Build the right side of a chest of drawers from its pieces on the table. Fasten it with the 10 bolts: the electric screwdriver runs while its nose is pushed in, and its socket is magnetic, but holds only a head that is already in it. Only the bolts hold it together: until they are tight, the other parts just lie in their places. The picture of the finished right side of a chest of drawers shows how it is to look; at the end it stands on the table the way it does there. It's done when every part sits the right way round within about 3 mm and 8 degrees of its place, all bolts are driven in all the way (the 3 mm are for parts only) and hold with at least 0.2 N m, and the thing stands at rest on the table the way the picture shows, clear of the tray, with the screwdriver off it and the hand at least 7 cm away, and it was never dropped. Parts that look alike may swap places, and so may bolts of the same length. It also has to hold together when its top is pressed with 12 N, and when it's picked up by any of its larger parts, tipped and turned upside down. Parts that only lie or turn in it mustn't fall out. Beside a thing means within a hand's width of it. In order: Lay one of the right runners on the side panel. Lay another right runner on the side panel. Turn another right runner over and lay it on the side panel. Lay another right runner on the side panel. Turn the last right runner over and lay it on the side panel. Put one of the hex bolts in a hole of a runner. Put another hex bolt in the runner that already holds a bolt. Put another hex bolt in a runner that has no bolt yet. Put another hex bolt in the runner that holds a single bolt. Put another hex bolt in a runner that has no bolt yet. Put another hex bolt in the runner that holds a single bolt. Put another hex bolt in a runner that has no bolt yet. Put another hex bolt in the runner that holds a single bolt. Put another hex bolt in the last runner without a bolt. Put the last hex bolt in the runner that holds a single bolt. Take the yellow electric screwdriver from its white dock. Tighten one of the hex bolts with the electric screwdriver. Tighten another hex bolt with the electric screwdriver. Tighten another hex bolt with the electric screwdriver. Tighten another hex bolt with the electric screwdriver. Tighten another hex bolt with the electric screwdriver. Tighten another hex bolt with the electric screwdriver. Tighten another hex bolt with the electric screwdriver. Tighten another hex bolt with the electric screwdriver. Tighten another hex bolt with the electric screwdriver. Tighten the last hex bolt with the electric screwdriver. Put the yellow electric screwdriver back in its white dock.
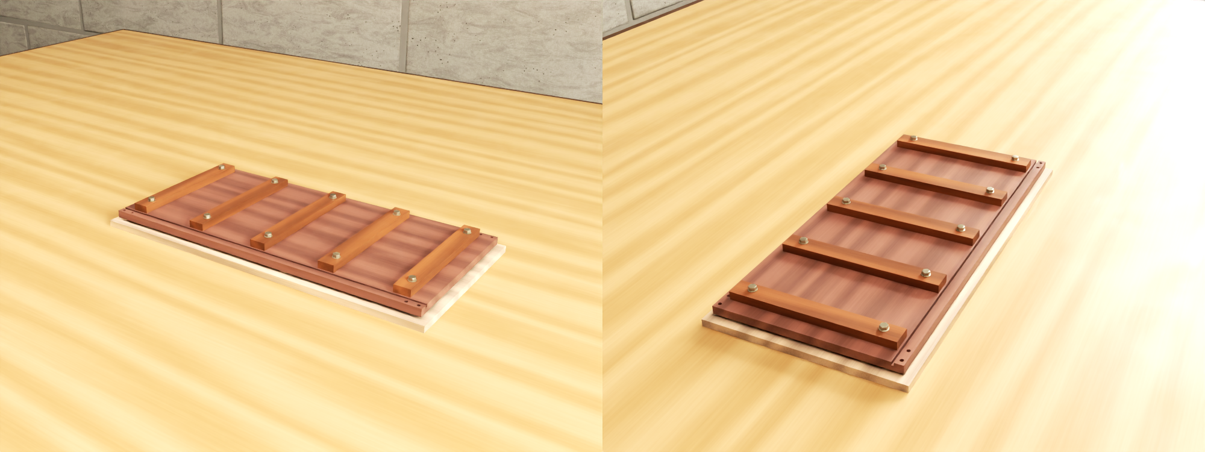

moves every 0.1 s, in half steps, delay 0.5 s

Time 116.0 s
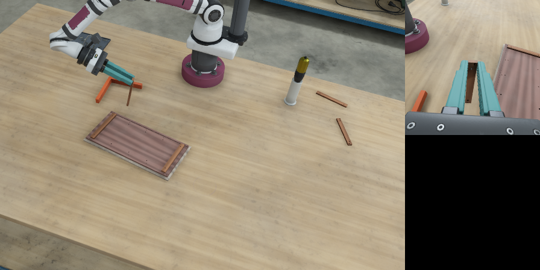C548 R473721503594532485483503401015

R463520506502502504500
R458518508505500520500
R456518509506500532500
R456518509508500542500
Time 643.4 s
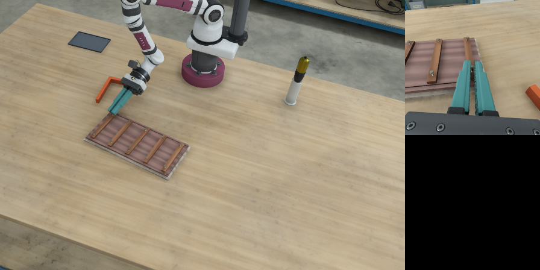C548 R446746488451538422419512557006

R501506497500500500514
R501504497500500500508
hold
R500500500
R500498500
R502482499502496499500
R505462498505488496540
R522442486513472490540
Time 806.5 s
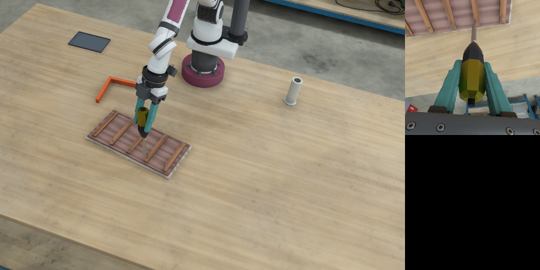C548 R475709442477594475574500433033

hold
hold
hold
hold
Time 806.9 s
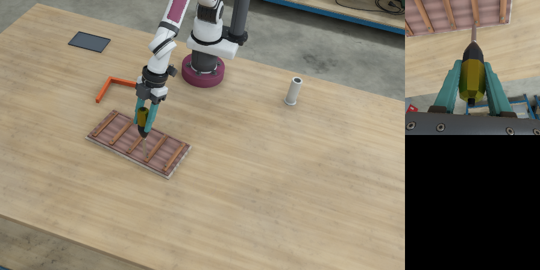C548 R475709442477594475574500432033

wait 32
R503500503
R511504504498500501500
R515506504
R511508504
R505510502
R500510500
R500508500
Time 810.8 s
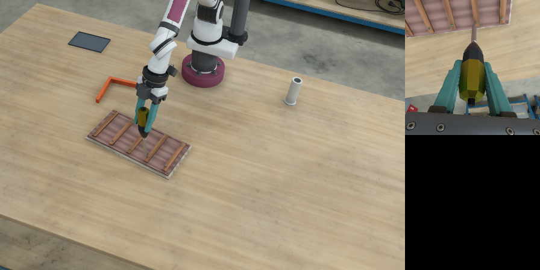C548 R476710443477594475574500432033

R500510500
hold
hold
R500506500
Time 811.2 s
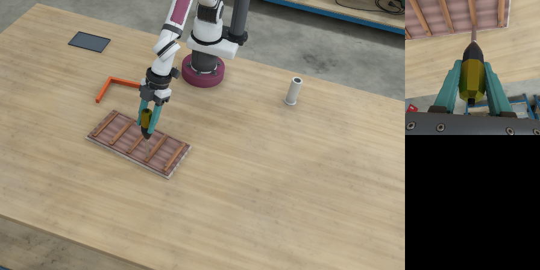C548 R477712443477594475574500433033

R500506500
R500506500
R500506500
R500506500
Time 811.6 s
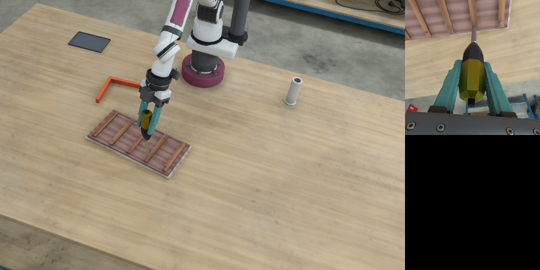C548 R477713443477594475574500433033

R500508500
hold
hold
hold
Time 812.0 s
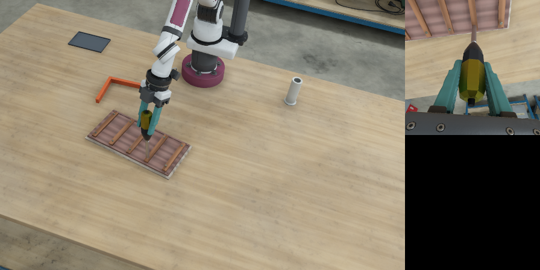C548 R477713443477594475574500433033

hold
R500508500
hold
hold
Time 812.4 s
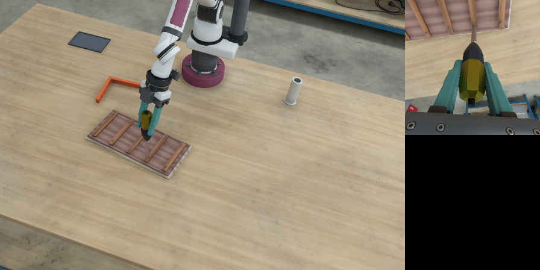C548 R477713443477594475574500433033

hold
R500508500
hold
hold
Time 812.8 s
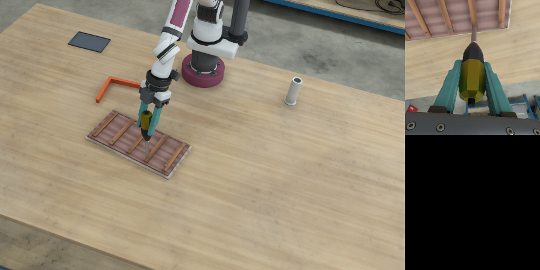C548 R477714443477594475574500433033

hold
hold
R500508500
hold
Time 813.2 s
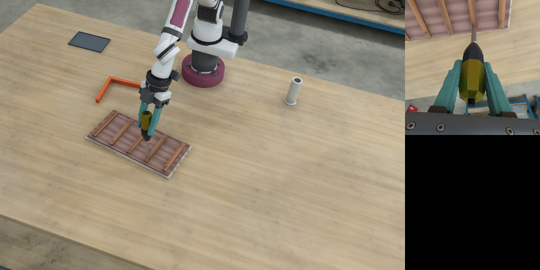C548 R477714443477594475574500433033

hold
hold
hold
R500508500
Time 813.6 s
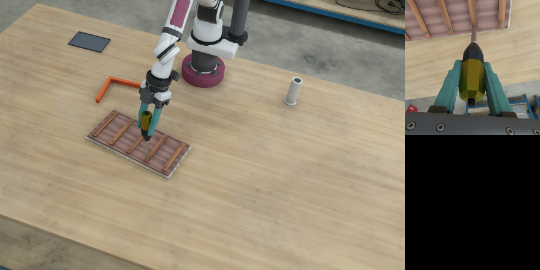C548 R477714443477594475574500433033

hold
hold
hold
hold
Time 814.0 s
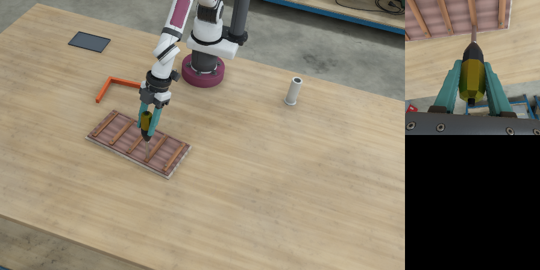C548 R477714443477594475574500433033

R500508500
hold
hold
hold
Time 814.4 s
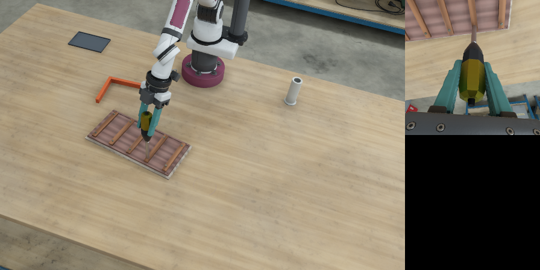C548 R477714443477594475574500433033

hold
R500508500
hold
hold
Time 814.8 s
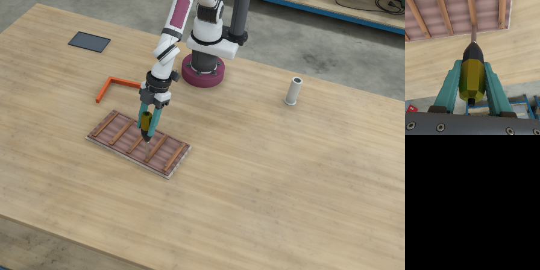C548 R477714443477594475574500433033

hold
hold
hold
R500508500
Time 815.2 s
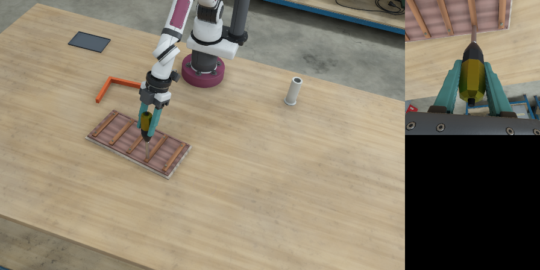C548 R477715443477594475574500433033

hold
hold
hold
R500508500
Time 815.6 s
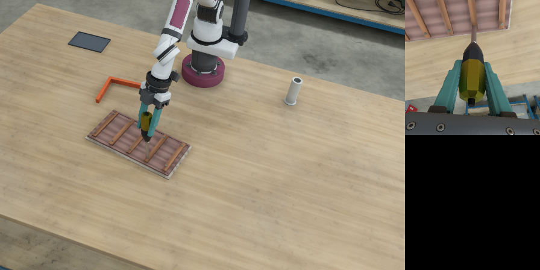C548 R477715443477594475574500433033

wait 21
R500504500
R500500500
R500498500
R500498500
R503500497501500502500
R507500492504500505500
R514500487506500508500
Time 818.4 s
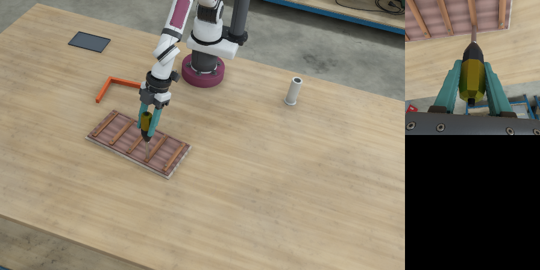C548 R477714443477594475574500433033

R519502483509500511500
R523504479513500514500
R527504477514500516500
R526506475513498518500
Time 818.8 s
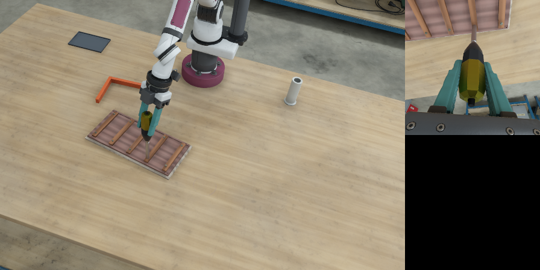C548 R478714442475594477574503432033

R524506476513498518500
R521508479512498517500
R518508481509498516500
R512506488507498510500
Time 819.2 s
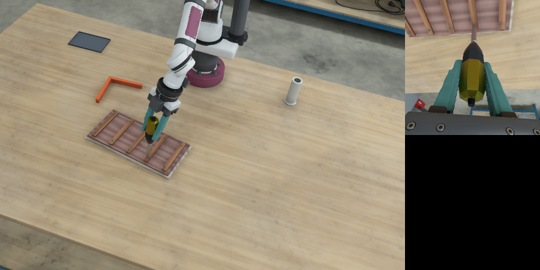C548 R482714439463592488572520433033

R507504492503498507500
R505500496
R505494496
R505488496
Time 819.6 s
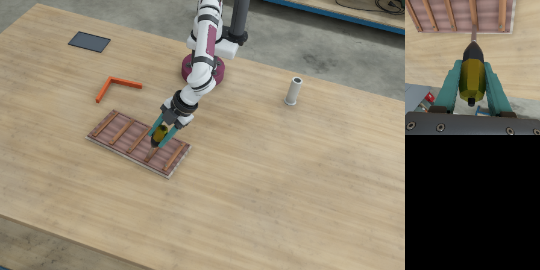C548 R486715435451587498568537437033

R505486496
R505480496498498496500
R507474497494492492500
R509474500487484482500
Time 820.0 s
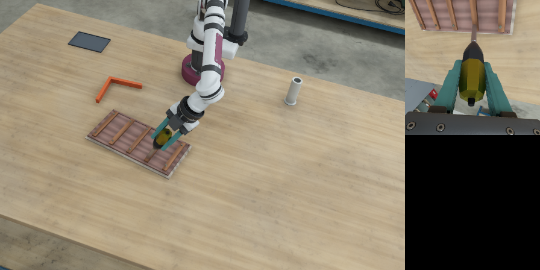C548 R488715434448586499567540438033

R509478505481476473500
R507482506480472465500
R507484506480470465500
R504492500483476472500
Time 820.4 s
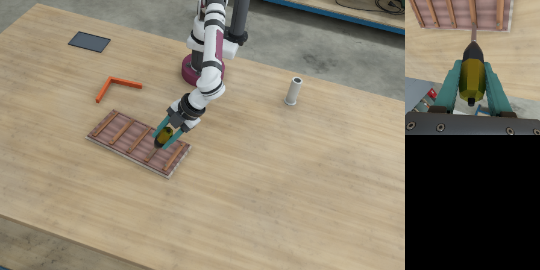C548 R489712433451587496570537439033

R502498499489482481500
R499500498495490489500
hold
hold
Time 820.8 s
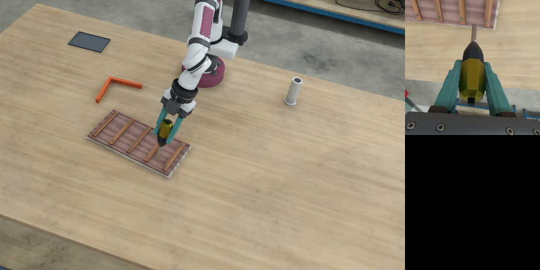C548 R491709433474593476586511451033

hold
hold
hold
hold
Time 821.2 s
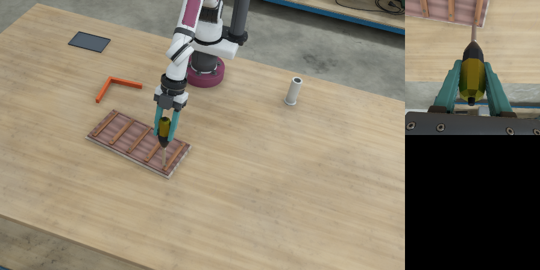C548 R491709433485594469591500458033

hold
hold
hold
hold
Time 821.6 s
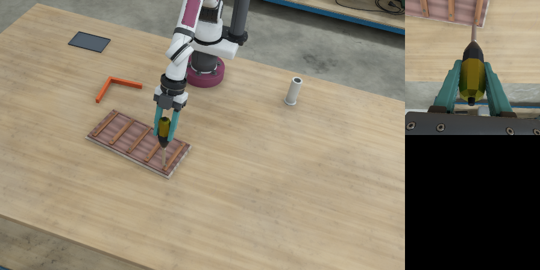C548 R491709433485594469591500458033

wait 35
R501500502
R507502506
R513506510499500498500
R511510510
R504510505
R501510502
R500510500
R500510500
R500512500
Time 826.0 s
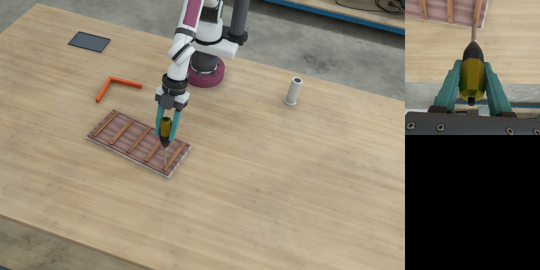C548 R493710434486594468591500458033

R500508500
hold
hold
R502508504
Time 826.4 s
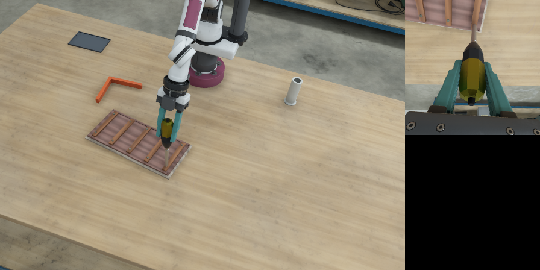C548 R493712435486594469591500458033

R501510502
R503508501
R502508499
hold
